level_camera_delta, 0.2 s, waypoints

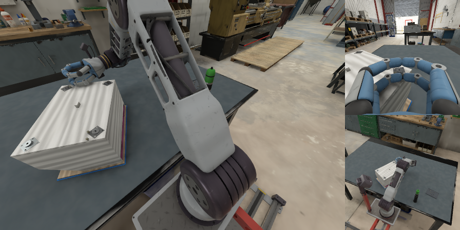R -417 236 426, -65 10 -75, -76 1 65, 0, tips 18 -7 130, 18 6 129, -18 9 130, -18 -9 130. Base. Camera 425, 0 72 70, 100 0 0

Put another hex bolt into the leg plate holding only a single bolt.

Rt500499500i500501500m500499499r500501499 B500500500
